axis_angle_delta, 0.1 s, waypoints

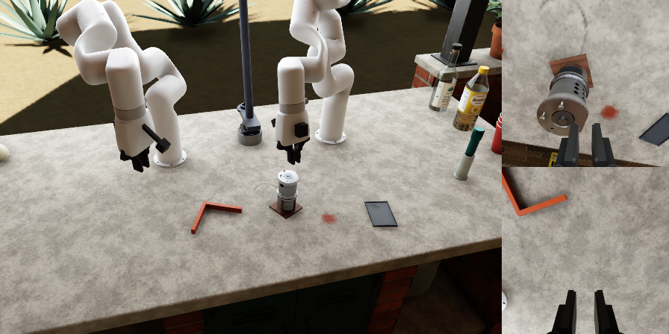R 431 -411 270, 0 0 -100, 72 -69 0, 17. L 401 43 193, 18 5 -98, -27 96 0, 12. Camera 1367 -335 930, -77 19 -61, 24 97 0

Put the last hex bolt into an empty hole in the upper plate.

right position: 0.0 -0.1 0.0; rotation: 0.24 -0.40 0.88 0.6; gripper: 1.6
left position: 0.2 6.4 -2.3; rotation: -0.31 0.89 0.34 18.1; gripper: 1.2
